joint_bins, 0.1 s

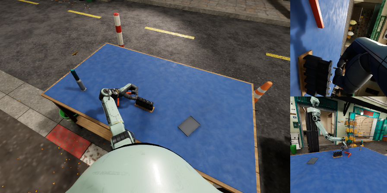R joints -20 28 65 -65 -83 14, 693 -10 110, -18 -83 -53, 98 -21 0, 0, tips 22 45 129, 24 68 131, 8 52 87, -13 49 78. Torso joints 653. Base. Camera 104 -7 866, 61 -6 -79, -10 -100 0

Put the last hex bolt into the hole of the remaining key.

128 129 126 128 128 129 0 128 128 128 128 128 128 128 128 128 128 128 128 128 128 128 128
